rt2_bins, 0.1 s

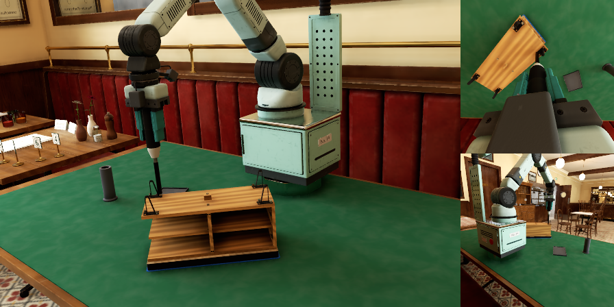R 520 -32 299, 0 0 -100, 24 -97 0, 33. Camera 1178 846 573, -69 -66 -30, -67 74 -8

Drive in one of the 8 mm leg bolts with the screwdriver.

0 128 128 128 128 128 128 254
